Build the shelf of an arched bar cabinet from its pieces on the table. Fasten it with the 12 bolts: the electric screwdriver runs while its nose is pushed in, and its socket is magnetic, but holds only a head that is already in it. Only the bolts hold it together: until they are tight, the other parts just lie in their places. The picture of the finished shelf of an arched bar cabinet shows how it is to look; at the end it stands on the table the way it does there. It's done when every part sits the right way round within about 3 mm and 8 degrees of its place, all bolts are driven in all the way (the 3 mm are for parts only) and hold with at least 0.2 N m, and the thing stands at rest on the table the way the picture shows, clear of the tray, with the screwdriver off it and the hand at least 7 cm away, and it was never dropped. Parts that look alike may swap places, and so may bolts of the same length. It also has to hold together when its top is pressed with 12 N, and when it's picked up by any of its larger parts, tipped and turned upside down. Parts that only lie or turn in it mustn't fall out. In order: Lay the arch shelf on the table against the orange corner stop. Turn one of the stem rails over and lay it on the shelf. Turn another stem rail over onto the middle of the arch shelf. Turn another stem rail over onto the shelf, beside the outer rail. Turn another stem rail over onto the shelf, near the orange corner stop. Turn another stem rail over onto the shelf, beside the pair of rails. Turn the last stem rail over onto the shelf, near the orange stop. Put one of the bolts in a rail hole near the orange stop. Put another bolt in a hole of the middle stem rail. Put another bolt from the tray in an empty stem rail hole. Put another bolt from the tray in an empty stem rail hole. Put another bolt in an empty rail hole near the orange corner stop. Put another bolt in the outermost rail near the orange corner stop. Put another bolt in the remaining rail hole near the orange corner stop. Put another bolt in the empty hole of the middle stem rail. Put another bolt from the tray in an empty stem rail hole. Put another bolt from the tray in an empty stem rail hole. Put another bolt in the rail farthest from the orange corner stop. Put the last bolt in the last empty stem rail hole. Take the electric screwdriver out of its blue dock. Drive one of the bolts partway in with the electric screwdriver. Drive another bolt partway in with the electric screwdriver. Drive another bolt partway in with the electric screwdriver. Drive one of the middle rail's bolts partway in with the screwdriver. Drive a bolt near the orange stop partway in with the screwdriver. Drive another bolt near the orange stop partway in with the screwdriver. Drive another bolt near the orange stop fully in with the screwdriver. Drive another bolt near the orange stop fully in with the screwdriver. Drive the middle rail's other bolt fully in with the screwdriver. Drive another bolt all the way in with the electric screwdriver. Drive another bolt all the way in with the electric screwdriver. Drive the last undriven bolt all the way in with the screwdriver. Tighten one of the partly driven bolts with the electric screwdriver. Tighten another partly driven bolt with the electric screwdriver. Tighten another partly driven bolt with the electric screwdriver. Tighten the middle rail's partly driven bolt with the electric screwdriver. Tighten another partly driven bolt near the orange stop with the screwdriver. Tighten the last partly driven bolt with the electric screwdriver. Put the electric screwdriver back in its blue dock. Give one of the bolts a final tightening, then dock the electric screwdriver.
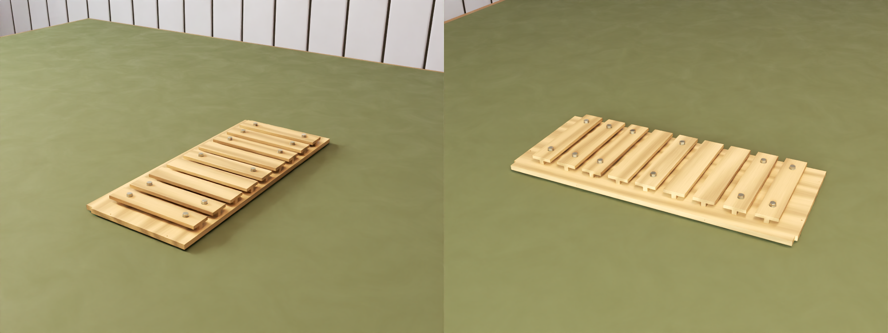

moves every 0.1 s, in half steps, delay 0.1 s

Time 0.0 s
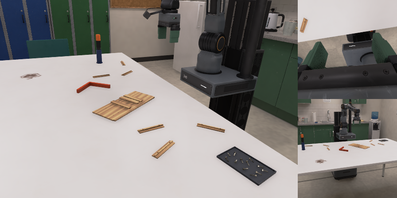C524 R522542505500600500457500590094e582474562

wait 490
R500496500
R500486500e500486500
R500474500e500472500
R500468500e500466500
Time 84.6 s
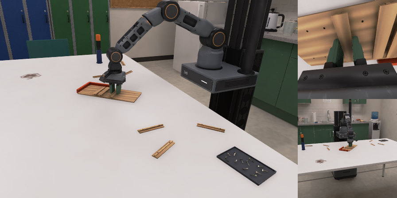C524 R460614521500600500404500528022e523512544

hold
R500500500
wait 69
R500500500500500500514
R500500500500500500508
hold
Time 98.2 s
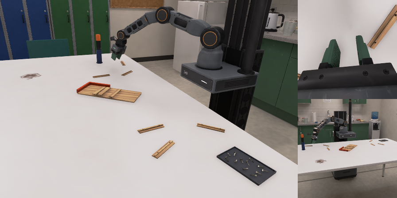C524 R441602656466591525560500580036e525521606

R489500476500496500500 B500500518
R486498469500494500500 B500500525
R485498465500494500500 B500500532
R484500463500494500500 B500500538
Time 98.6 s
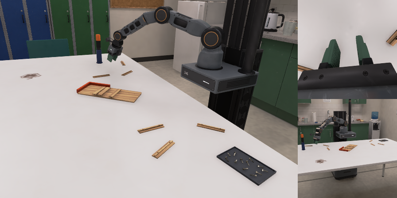C524 R433602638463591521550500586036e522520597

R487500464500494500500 B500500544
R489500466500494500500 B500500549
R493498469 B500500554
R493500471500496500500 B500500560
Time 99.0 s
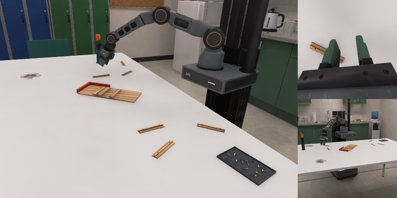C524 R424602605460591514534500594036e519520582

R495500470500494500500 B500500564
R497500470500494500500 B500500569
R500500473 B500500573
R501500475500496500500 B500500576
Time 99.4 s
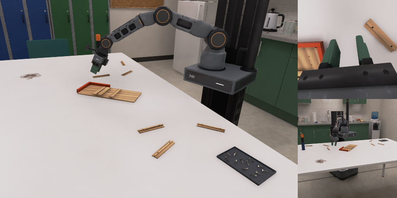C524 R422602562458591504510500599036e519519562

R502500479500496500500 B500500579
R503500482 B500500581
R504500484500498500500 B500500583
R503500489 B500500584
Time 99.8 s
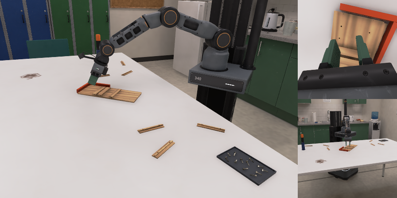C524 R432603515459591493484500599036e526519540

R503500491500498500500 B500500585
R504500493 B500500586
B500500585
B500500584
